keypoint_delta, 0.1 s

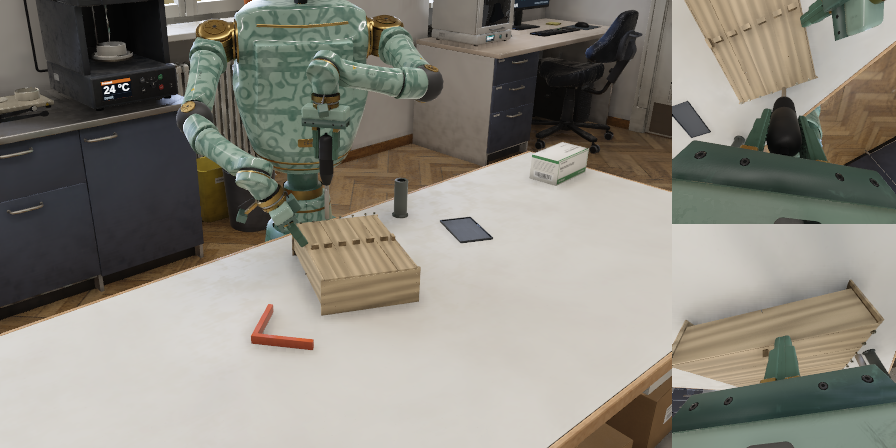R -84 734 1532, 49 86 13, -26 1 97, 0. L -26 563 1675, 0 100 0, -96 0 29, 35. Base. Camera 834, 0 41 91, 100 0 0

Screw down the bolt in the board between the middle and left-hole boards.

R501504501500500495498500504 L501499501533501490466501511
